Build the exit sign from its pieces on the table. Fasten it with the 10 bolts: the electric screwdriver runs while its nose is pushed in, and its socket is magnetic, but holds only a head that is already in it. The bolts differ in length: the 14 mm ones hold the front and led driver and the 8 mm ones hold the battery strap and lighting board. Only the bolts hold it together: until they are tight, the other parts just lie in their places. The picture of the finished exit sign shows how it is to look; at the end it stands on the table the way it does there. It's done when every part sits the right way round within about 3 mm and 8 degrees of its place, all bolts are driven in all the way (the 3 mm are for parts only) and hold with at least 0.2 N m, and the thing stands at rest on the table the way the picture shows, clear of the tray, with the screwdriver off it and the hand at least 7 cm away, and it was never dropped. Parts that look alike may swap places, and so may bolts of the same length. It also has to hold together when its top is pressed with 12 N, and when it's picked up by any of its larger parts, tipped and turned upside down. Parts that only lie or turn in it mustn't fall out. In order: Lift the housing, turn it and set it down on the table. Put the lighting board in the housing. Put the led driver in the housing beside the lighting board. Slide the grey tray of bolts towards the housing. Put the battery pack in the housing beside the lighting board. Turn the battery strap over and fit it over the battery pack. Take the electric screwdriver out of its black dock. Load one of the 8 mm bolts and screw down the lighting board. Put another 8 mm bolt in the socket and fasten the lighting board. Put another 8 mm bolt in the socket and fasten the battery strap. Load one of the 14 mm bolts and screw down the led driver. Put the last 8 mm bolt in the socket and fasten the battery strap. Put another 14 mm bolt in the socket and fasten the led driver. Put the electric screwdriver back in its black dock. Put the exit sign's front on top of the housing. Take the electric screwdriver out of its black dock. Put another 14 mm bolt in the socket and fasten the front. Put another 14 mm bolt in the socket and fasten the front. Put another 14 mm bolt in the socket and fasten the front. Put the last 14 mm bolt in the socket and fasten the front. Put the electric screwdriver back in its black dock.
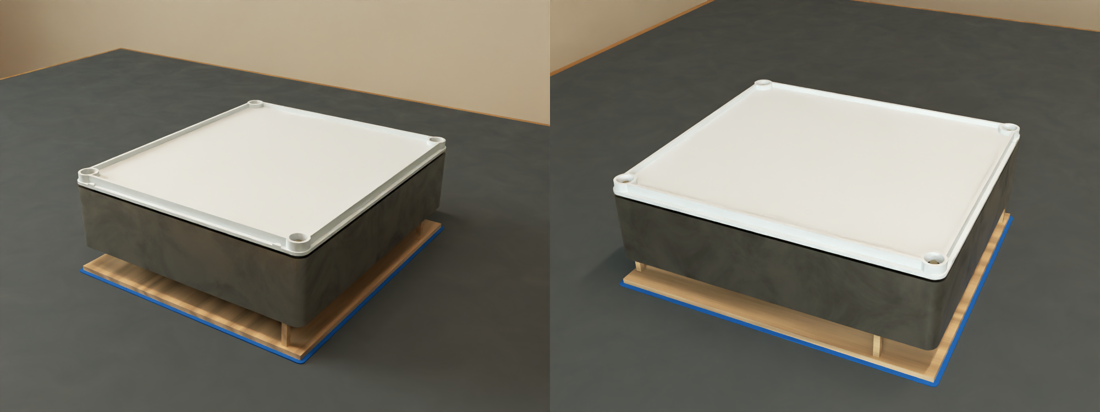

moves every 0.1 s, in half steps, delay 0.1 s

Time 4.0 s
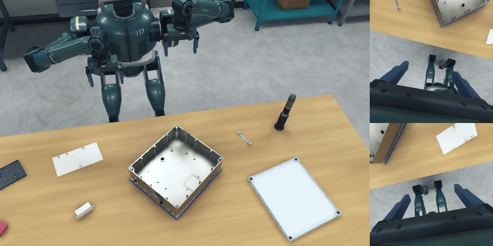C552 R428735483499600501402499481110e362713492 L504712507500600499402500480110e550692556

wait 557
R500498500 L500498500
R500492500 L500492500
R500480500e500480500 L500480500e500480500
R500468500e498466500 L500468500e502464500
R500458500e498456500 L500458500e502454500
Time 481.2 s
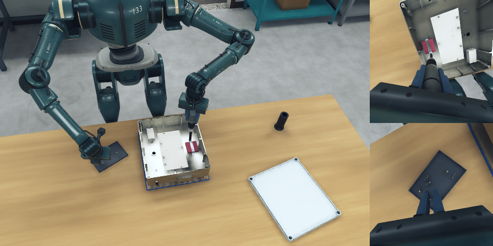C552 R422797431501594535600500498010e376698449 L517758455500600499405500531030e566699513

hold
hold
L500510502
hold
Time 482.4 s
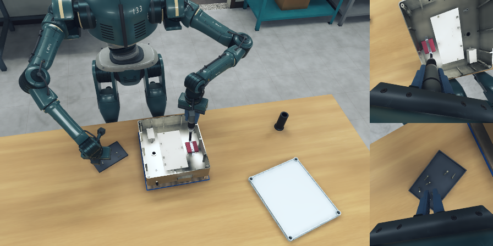C552 R422797431501594535600500498010e376698449 L517758455501600499405501531030e565704513

hold
hold
hold
hold
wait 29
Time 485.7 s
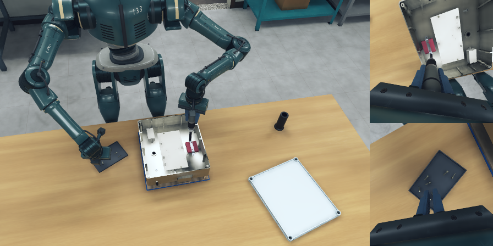C552 R422797431501594535600500498010e376698449 L517759455500600499405500531030e564710514

hold
hold
hold
hold
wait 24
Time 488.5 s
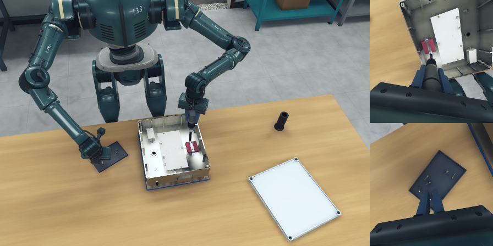C552 R422797431501594535600500498010e376698449 L517759455500600499405500531030e564710514

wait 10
R500506498 L502506500
R498518498500498500500 L502496500
R498526498502496500500 L502480500
R500526498502496500500 L500458500
R500520500 L500430502
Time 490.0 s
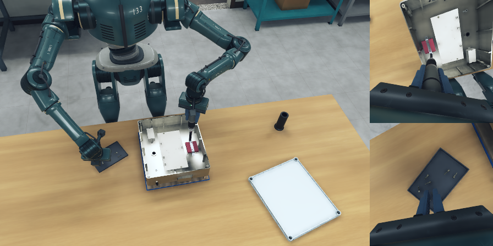C552 R421800431501593535600500499010e377701449 L517757455500600499405500531030e564709514

R498514502 L498414502
R500510500498498500500 L490414497e502456478
R500506500 L467430485500502500500e492450459
R500502500500500500500 L444450475e477456442
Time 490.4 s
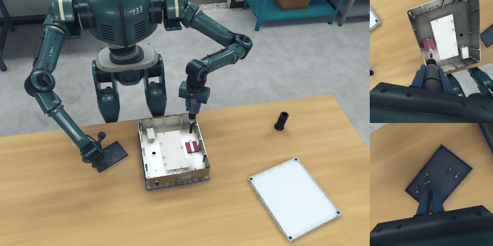C552 R421803431500593536600500501010e379703449 L516741455500600499405500531030e565703511

L427472465e464462432
L422484458e454470431
L420490456
L418492458
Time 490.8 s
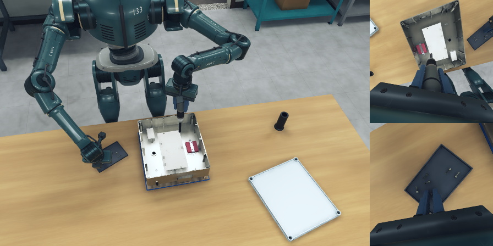C552 R422803431500593536600500501010e379703449 L504734450500600499405500532030e558695498

L417492460
L419490462e439476446
L427490463e444466455
L439490466
